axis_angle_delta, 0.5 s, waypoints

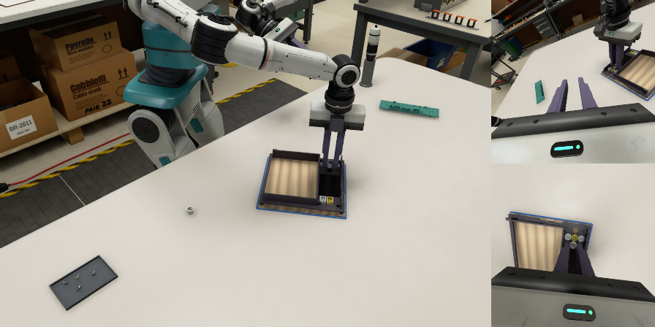R 564 -290 48, 0 1 -100, 99 12 0, 16. L 472 -69 202, 85 -24 -47, -39 -89 -25, 27. Base. Camera 617 -1194 718, -24 76 -61, 96 29 -1

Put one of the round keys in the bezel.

right position: 0.1 -0.2 -0.7; rotation: 0.02 -0.99 0.12 2.9; gripper: 0.7
left position: 0.0 0.0 0.0; rotation: -0.24 0.91 -0.35 0.1
